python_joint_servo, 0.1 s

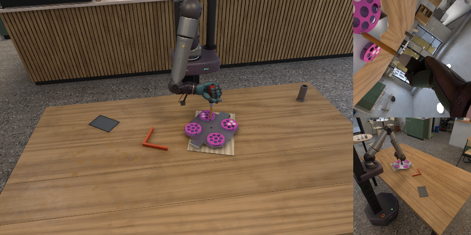R joints 6 48 -14 114 -92 -93 -68, 493 98 191, 76 63 -15, -64 76 -4, 0, tips 36 62 103, 20 35 72, 5 34 71, -9 31 66, -22 31 61. Torso joints 676. Base. Camera 1455 -187 877, -78 5 -62, 10 99 -4
arm.servo_j([0.108, 0.830, -0.252, 1.995, -1.612, -1.628, -1.189])
arm.gripper.move(0.000)
arm.move_thumb(0.036, 0.062, 0.103)
arm.move_index(0.020, 0.035, 0.072)
arm.move_middle(0.005, 0.034, 0.071)
arm.move_ring(-0.009, 0.031, 0.066)
arm.move_little(-0.022, 0.031, 0.061)
torso.move(0.676)
base.move(0.000, 0.000, 0.000)

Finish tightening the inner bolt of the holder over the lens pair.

arm.servo_j([0.107, 0.833, -0.253, 1.993, -1.612, -1.625, -1.187])
arm.move_thumb(0.035, 0.064, 0.102)
arm.move_index(0.020, 0.046, 0.056)
arm.move_middle(0.006, 0.044, 0.058)
arm.move_ring(-0.010, 0.041, 0.052)
arm.move_little(-0.020, 0.040, 0.051)
